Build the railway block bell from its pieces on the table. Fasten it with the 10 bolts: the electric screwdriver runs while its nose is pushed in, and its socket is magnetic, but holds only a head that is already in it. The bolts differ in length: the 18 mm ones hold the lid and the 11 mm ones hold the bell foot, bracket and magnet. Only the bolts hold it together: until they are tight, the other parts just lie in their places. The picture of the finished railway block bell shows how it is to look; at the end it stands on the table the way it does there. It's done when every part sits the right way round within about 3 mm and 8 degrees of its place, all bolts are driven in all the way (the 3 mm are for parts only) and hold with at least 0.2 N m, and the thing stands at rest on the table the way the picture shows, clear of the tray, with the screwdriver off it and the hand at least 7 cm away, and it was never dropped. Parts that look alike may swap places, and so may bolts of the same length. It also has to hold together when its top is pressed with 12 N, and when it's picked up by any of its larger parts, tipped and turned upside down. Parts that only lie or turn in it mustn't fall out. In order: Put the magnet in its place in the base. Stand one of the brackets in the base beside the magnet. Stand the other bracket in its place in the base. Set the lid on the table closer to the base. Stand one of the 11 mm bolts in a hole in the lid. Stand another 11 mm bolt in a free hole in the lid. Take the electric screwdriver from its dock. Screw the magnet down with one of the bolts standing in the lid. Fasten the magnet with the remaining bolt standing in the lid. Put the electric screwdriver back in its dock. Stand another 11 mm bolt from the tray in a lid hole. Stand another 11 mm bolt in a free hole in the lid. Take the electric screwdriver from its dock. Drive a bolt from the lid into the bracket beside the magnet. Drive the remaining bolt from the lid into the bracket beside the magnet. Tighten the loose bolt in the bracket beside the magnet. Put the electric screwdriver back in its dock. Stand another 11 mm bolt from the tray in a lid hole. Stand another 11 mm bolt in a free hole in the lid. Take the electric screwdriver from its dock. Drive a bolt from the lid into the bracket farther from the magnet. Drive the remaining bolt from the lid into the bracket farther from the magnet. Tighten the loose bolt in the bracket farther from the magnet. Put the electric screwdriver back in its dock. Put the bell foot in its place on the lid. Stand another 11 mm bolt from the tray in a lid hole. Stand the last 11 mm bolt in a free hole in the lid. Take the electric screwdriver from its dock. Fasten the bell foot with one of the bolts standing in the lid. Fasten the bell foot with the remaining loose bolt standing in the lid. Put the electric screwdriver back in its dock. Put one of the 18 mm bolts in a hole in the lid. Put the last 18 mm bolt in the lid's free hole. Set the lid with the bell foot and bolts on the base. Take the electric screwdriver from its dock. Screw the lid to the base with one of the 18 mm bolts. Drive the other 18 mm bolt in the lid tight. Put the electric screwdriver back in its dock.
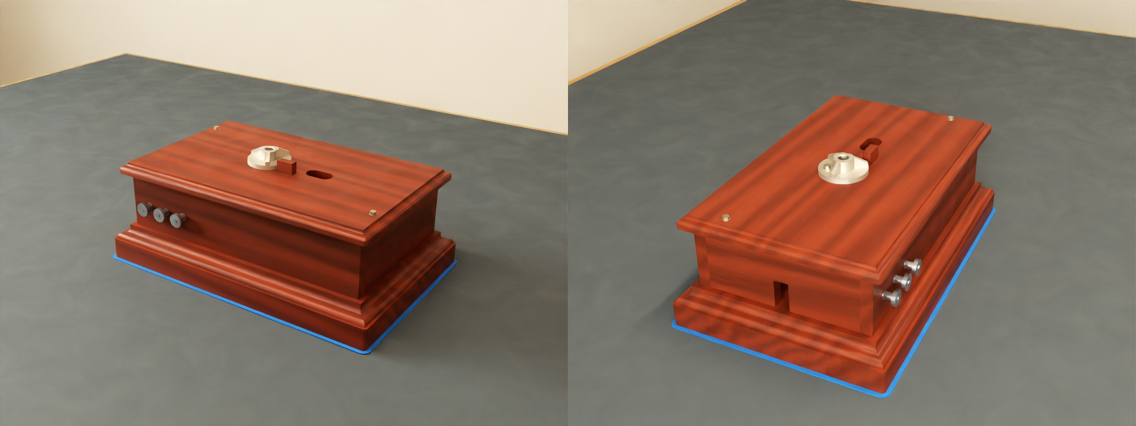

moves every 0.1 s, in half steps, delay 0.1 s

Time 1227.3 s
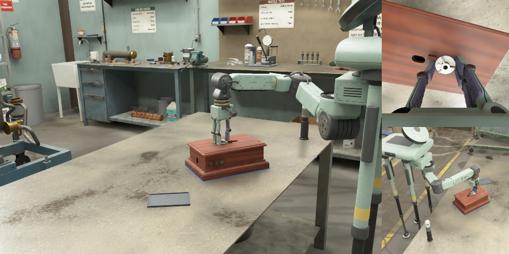C516 R533620619500600500418500443044e619569646

R500500500500500500515
R500498500499500502511
hold
hold
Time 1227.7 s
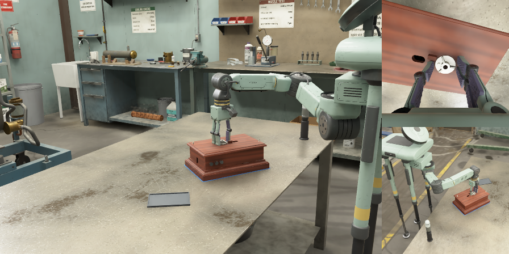C516 R533619619499600500418499443056e619569646

R500502500
hold
hold
hold
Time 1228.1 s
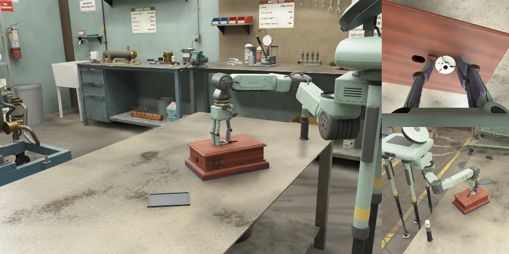C516 R533620619499600500418499443055e619569646

hold
hold
hold
hold
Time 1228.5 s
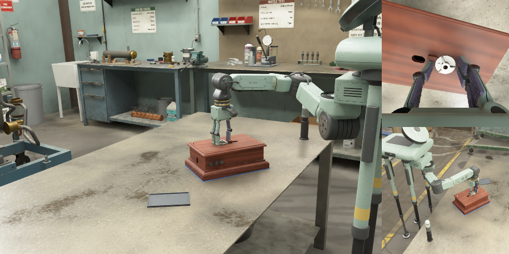C516 R533620619499600500418499443055e619569646

hold
hold
hold
hold
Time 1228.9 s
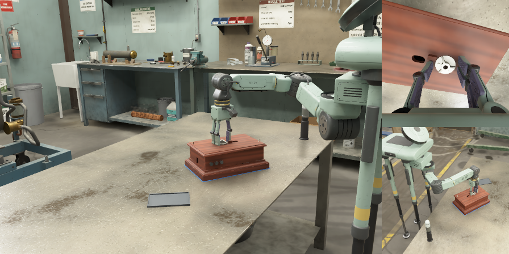C516 R533620619499600500418499443055e619569646

hold
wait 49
R500498500
R500496500
R501490503
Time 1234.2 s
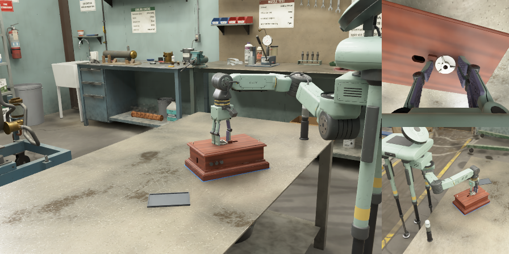C516 R533619619499600500418499443055e619569646

R508482507501502498500
R518476514501506498500
R535472526500512500500
R552472542500516500500
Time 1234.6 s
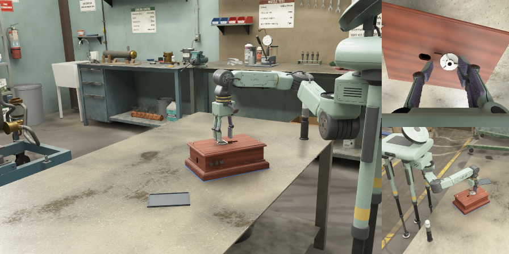C516 R536615621500600500416500446055e621567646

R571476555500522500500
R581480561498526499500e592490495
R586482565498528499500
R584480567500526500505
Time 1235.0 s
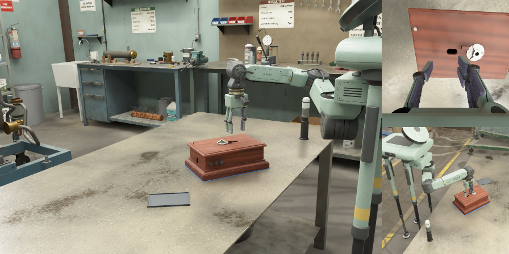C516 R552610633499600500408499461055e638565646

R584482567501526498500
R582482566501528498500
R582480566501528498496
R581480568501526498500
